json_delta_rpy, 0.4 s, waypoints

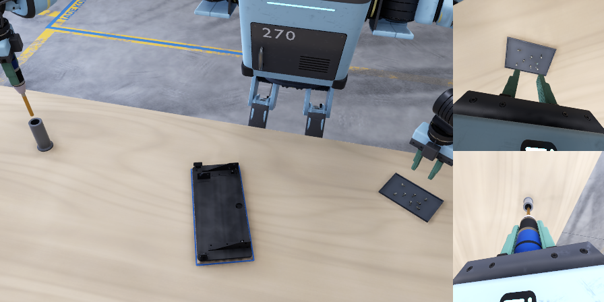R 401 -711 269, 0 0 -100, -91 -41 0, 35. L 352 382 121, 0 0 -100, 52 86 0, 35. Base. Camera 1185 43 959, -67 -15 -72, -23 97 1

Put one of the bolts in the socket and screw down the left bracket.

{"right": {"position": {"x": -0.2, "y": 0.3, "z": 1.2}, "rotation": {"roll": 0.0, "pitch": -0.1, "yaw": 0.0}, "grip": 0.23}, "left": {"position": {"x": -0.6, "y": 0.6, "z": -1.0}, "rotation": {"roll": 0.0, "pitch": -0.1, "yaw": -0.1}, "grip": 0.25}, "base": {"forward": 0.0, "left": -0.2, "turn_left": 0.0}}
